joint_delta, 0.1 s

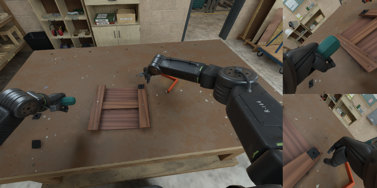R joints 79 24 -97 65 59 -46 45, 682 -112 77, 0 1 -100, 98 18 0, 10, tips 13 23 105, 13 55 105, 5 37 62, -8 34 55, -18 33 50. L joints 18 57 -19 120 48 -72 32, 490 275 126, 0 -8 -100, -99 12 -1, 0, tips 13 -38 98, 18 -22 94, 5 -35 65, -8 -31 63, -19 -31 61. Torso joints 689. Base. Camera 132 -12 595, 65 -8 -76, -12 -99 0

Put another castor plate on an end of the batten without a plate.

R500498500500498498502499t500500500i500500500m500500500r500500500l500500499 L499502502500502500499500t510486495i504519480m500499497r500498492l501498489 B500522500
